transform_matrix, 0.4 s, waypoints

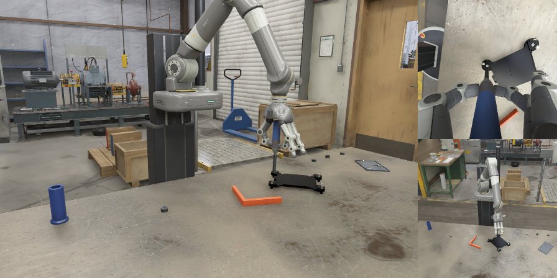R 475 211 129, 0 -1 -100, 96 28 -1, 23, tips 0 -26 157, 30 103 173, 0 20 159, -30 95 176. Base. Camera 1361 -598 426, -85 48 -22, 49 87 0
matrix: -0.283 0.959 -0.003 0.475 0.959 0.282 -0.011 0.211 -0.010 -0.006 -1.000 0.129; gripper: 0.023; thumb: 0.000 -0.026 0.157; index: 0.030 0.103 0.173; middle: 0.000 0.020 0.159; ring: -0.030 0.095 0.176
base: 0.000 0.000 0.000

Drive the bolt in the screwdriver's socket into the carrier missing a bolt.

matrix: -0.282 0.959 -0.004 0.474 0.959 0.282 -0.012 0.211 -0.010 -0.007 -1.000 0.118; gripper: 0.008; thumb: 0.000 -0.011 0.150; index: 0.030 0.108 0.170; middle: 0.000 -0.004 0.146
